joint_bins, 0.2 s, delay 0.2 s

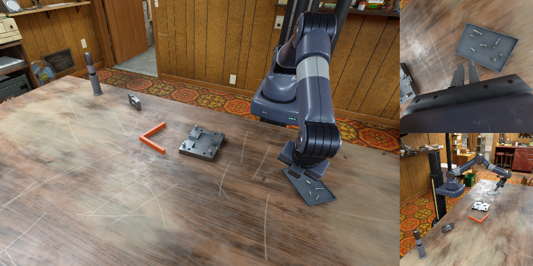R joints -12 64 46 4 97 -154, 563 121 826, -47 -4 -88, 21 96 -16, 13. Torso joints 430. Base. Camera 1113 52 1318, -74 -32 -60, -41 91 2

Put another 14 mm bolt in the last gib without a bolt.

123 146 101 135 143 117 30 128 128 128 128
